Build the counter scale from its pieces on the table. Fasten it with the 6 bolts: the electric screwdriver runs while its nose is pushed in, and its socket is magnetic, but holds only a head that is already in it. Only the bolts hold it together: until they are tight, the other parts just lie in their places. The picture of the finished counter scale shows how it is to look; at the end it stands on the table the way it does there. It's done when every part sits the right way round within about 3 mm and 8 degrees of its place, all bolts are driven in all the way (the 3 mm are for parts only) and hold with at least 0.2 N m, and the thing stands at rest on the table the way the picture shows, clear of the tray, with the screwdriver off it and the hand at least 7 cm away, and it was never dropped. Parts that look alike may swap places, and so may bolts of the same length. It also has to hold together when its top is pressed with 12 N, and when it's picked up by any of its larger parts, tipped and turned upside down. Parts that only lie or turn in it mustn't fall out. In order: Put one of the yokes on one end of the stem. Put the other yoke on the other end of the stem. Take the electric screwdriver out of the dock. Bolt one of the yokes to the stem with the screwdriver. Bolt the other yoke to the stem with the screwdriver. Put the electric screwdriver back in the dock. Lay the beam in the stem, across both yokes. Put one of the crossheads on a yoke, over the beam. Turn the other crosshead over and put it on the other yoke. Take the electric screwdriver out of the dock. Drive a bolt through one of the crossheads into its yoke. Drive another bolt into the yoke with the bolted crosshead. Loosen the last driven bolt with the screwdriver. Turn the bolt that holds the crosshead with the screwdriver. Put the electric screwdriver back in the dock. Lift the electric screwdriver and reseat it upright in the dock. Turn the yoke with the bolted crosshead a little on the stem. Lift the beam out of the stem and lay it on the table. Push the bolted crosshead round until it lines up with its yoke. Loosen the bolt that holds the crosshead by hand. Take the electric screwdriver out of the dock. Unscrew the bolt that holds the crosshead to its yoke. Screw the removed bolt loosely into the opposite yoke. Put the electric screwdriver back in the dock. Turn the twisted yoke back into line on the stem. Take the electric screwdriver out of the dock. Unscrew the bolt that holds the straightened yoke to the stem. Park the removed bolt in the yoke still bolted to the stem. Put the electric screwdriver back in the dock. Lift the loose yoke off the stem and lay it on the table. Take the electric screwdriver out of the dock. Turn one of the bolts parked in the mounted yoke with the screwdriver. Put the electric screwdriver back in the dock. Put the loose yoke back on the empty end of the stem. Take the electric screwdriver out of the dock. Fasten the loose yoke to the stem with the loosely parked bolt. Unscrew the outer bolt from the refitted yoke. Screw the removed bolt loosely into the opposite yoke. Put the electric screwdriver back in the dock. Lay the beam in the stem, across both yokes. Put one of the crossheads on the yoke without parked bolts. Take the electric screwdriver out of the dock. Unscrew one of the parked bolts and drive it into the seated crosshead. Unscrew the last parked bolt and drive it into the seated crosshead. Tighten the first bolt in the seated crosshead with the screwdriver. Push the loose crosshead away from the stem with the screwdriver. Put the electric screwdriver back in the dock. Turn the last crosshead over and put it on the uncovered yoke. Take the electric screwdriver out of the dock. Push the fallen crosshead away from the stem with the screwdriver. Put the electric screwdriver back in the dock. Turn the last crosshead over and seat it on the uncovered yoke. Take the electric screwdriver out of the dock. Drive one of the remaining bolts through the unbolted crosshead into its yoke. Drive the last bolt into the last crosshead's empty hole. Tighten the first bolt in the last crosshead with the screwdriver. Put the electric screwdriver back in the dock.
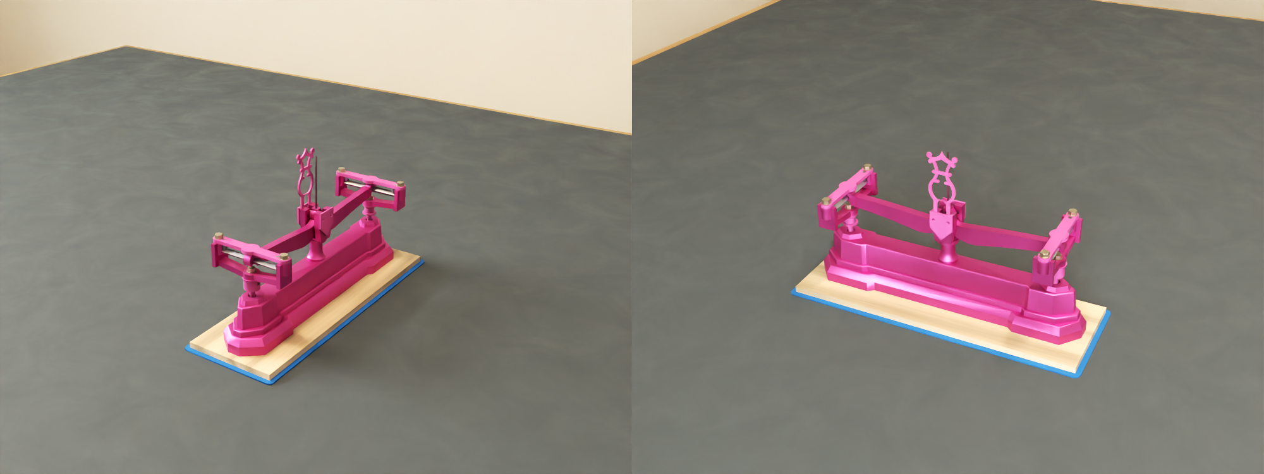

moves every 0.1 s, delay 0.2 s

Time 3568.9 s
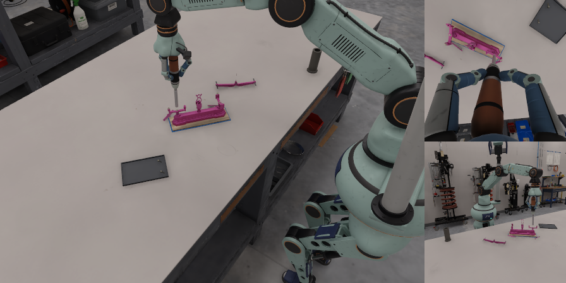C546 R464657470499600502400499492022t500475644i514507642m486507642e546582438

R500500501499533501500
R500500501499532501500
R501499501499533501500
R501500501500533501500
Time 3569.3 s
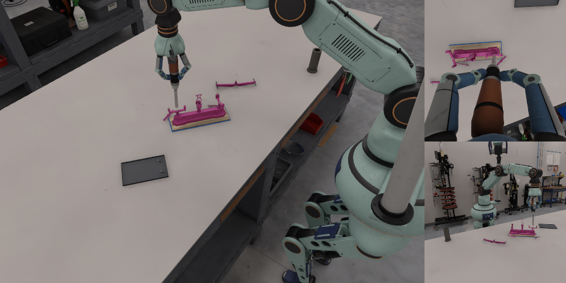C546 R464657470499600502406498535022t500475644i514507642m486507642e546582438

R500500501500532501500
R500500501499533501500
R500500501499533501500
R501500501499532501500
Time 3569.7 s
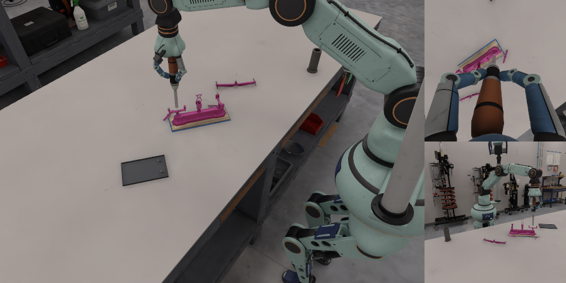C546 R464658471498600502440497580022t500475644i514507642m486507642e546582438

R501500501499532501500
R501500501499533501500
R501500501499533501500
R501499501499533501500
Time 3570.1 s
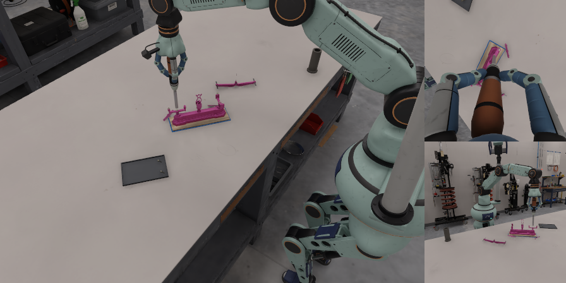C546 R465658471498600502486498599022t500475644i514507642m486507642e546582439

R501499501500533501500
R501500500500533501500
R501500500499532501500
R501500500499533501500
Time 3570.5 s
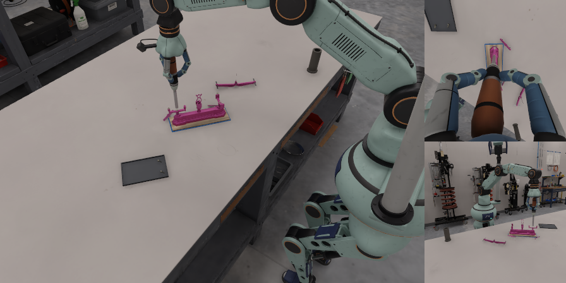C546 R465658472498600502530498595022t500475644i514507642m486507642e547582439

R502500500499533501500
R502500500499533501500
R502500500499532501500
R501501500499532501500
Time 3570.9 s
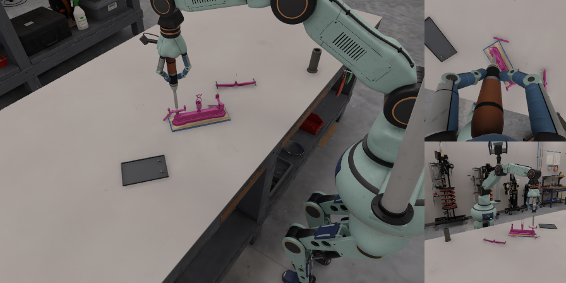C546 R466659472497600502577501564022t500475644i514507642m486507642e547581439

R501501500499532501500
R501501499499528500500
R501500499499522500500
R501500500499516500500
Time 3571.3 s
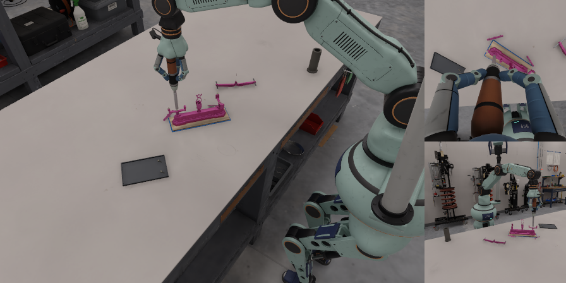C546 R466659472498600502597502523022t500475644i514507642m486507642e547581439

R501499500500510501500
hold
hold
hold
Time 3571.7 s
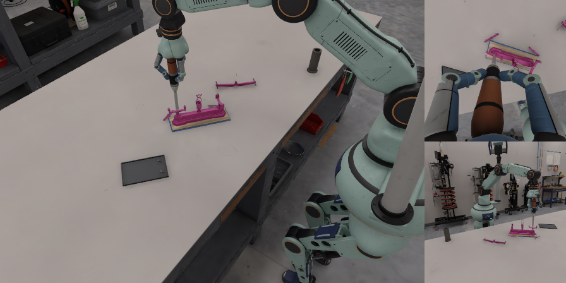C546 R466660472497600502600503506022t500475644i514507642m486507642e548580439

hold
hold
hold
hold
hold
hold
hold
hold
hold
Rm520483484
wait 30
R500500500
R500501500
R499502500
R499503500
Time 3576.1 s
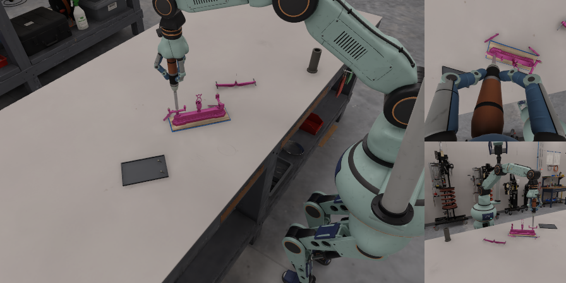C546 R466660472497600502600503507022t500475644i514507642m486507642e548580439

R500503500
R500499500
R500499500t500528484
Rt500529484
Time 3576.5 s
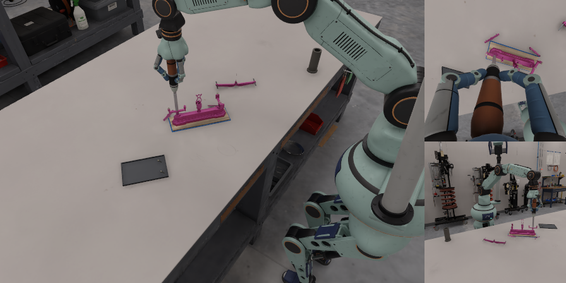C546 R466661472497600502600503507022t500475644i514507642m486507642e547581439

R501499500
hold
hold
hold
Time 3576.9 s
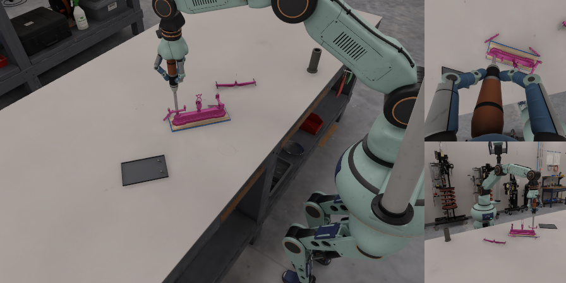C546 R466661472497600502600503507022t500475644i514507642m486507642e547580439

hold
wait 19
R500500500500493500500
R500500501500485500500
R500500502500473500500
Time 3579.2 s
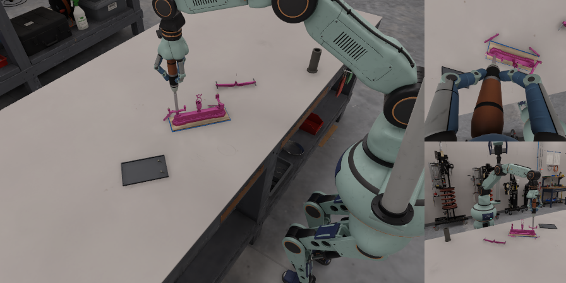C546 R466661472497600502600503507022t500475644i514507642m486507642e547580439

R500500502500462500500
R499500502500457499500
R499500502500456499500
R498500502500456500500t500528484
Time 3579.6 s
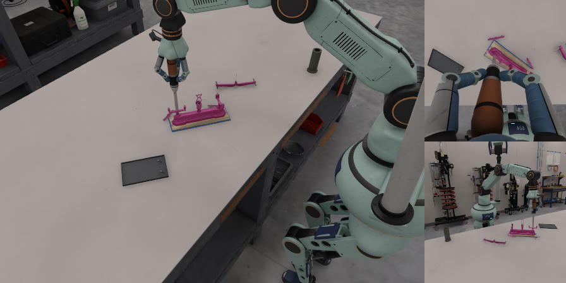C546 R466661472497600500585503552022t500475644i514507642m486507642e547582440

R498500501500456500500
R498499501500455500500t500529484
R498499501500456500500
R498499500500456500500
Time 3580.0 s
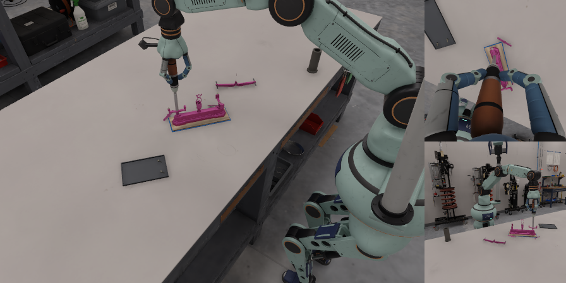C546 R465661473498600498533502594022t500475644i514507642m486507642e546584441

R498499500500455500500
R498499500500456500500
R498500499500456500500
R498499498500456500500
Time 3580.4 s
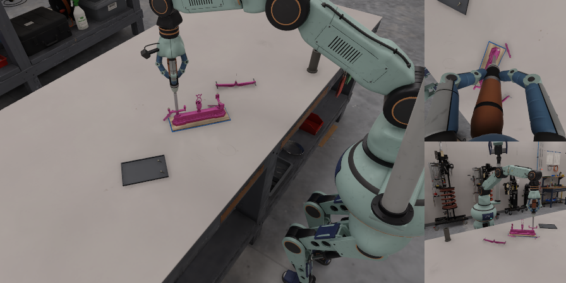C546 R464661473499600497475502597022t500475644i514507642m486507642e545587441

R498499498500456500500
R498499499500456500500
R499499498500456499500
R500499498500456500500
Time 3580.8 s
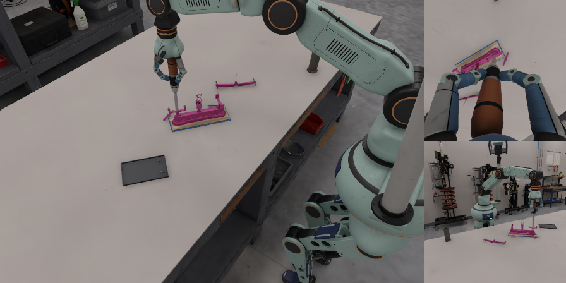C546 R463661473501600497415502553022t500475644i514507642m486507642e543590441

R500499497500455500500
R500499497500456500500
R500499497500456500500
R501499497500456500500
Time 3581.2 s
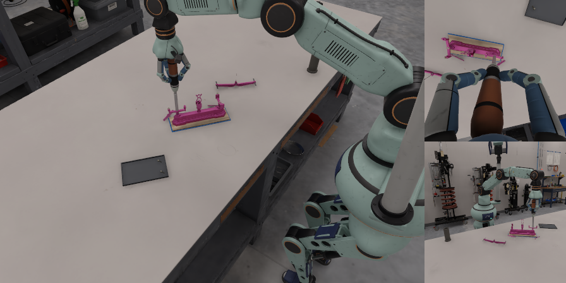C546 R463661472503600499401503488022t500475644i514507642m486507642e542590440

R502499497500456500500t500528484
R502499498500455500500
R502499498500456499500
R502499498500456500500t500529484
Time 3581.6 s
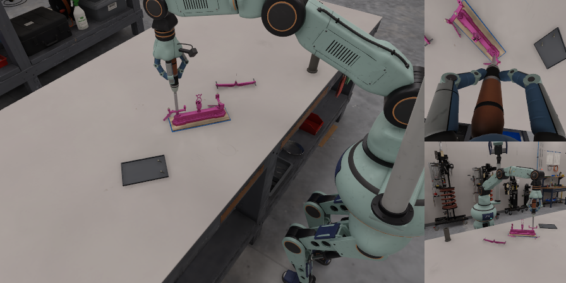C546 R464661471503600500430502428022t500475644i514507642m486507642e543588439

R502499499500456500500
R503498500500456500500t500528484
R502498500500456500500
R502498500500464500500t500529484
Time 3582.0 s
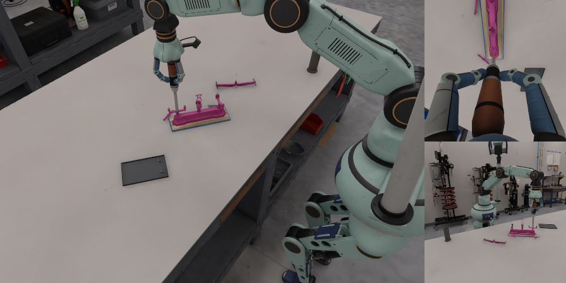C546 R464661470502600502482502402022t500475644i514507642m486507642e544586438

R501498500500474500500
R501499500500486500500
hold
R501498500500499500500
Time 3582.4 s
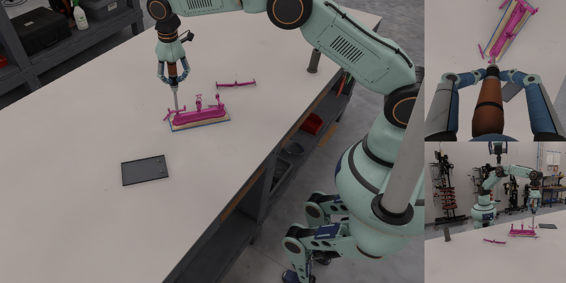C546 R465661470501600503538502408022t500475644i514507642m486507642e545584438

hold
R500499500
hold
hold
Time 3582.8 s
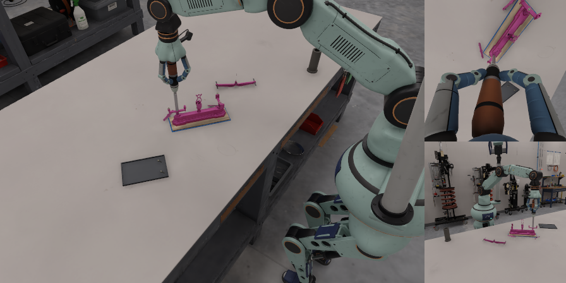C546 R465661470501600503540502408022t500475644i514507642m486507642e545584438

hold
hold
hold
hold
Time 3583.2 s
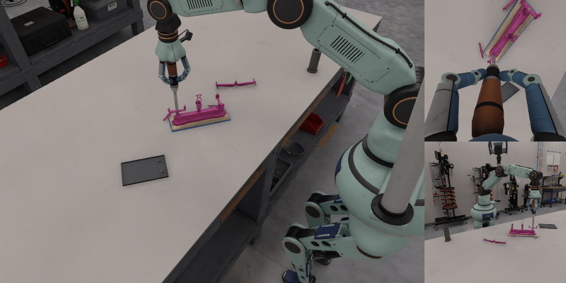C546 R465661470501600503540502408022t500475644i514507642m486507642e545584438

hold
hold
hold
hold
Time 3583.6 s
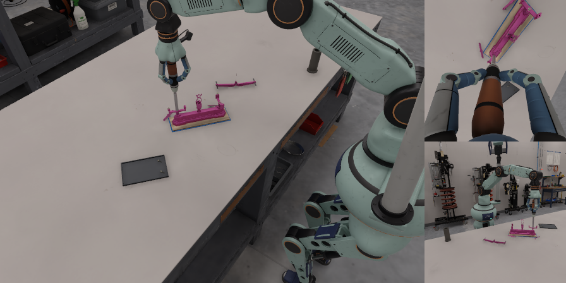C546 R465661470501600503540502408022t500475644i514507642m486507642e545584438

hold
hold
hold
hold
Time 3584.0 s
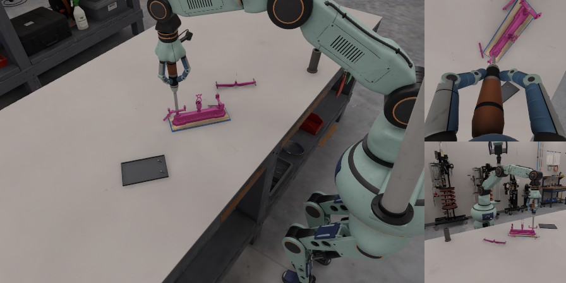C546 R465661470501600503540502408022t500475644i514507642m486507642e545584438

hold
hold
hold
hold
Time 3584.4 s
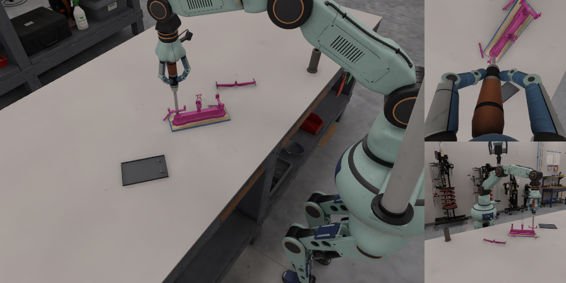C546 R465661470501600503540502408022t500475644i514507642m486507642e545584438

hold
hold
hold
hold
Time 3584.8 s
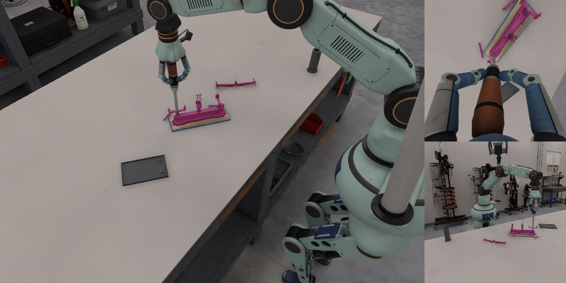C546 R465661470501600503540502408022t500475644i514507642m486507642e545584438

R500498500
R500497500
R501495500
R501492500m520483483
